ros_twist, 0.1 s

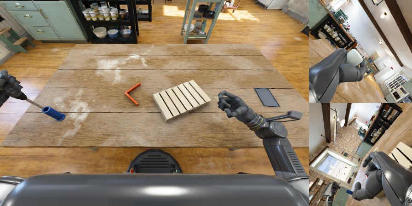R 322 -269 972, -6 97 22, 100 6 0, 30, tips 16 16 107, 16 78 107, 6 44 74, -10 40 66, -21 39 59. L 380 505 1058, 49 -86 11, -85 -50 -15, 0, tips 35 -63 103, 20 -37 69, 5 -35 69, -9 -31 64, -22 -30 62. Base. Head 0 53. Camera 100 1 1325, 53 0 -85, 0 -100 0

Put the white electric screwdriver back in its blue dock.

right_twist: {linear: {x: 0.000, y: 0.000, z: 0.000}, angular: {x: 0.00, y: 0.00, z: 0.00}}
right_gripper: {position: 0.029}
right_thumb: {thumb_x: 0.000, thumb_y: 0.000, thumb_z: 0.000}
right_index: {index_x: 0.000, index_y: 0.000, index_z: 0.000}
right_middle: {middle_x: 0.000, middle_y: 0.000, middle_z: 0.000}
right_ring: {ring_x: 0.000, ring_y: 0.000, ring_z: 0.000}
right_little: {little_x: 0.000, little_y: 0.000, little_z: 0.000}
left_twist: {linear: {x: 0.005, y: -0.004, z: -0.122}, angular: {x: 0.00, y: 0.00, z: 0.00}}
left_gripper: {position: 0.000}
left_thumb: {thumb_x: 0.000, thumb_y: 0.000, thumb_z: 0.000}
left_index: {index_x: 0.000, index_y: 0.000, index_z: 0.000}
left_middle: {middle_x: 0.000, middle_y: 0.000, middle_z: 0.000}
left_ring: {ring_x: 0.000, ring_y: 0.000, ring_z: 0.000}
left_little: {little_x: 0.000, little_y: 0.000, little_z: 0.000}
cmd_vel: {linear: {x: 0.000, y: 0.000}, angular: {z: 0.00}}
head: {pan: 0.00, tilt: 0.00}
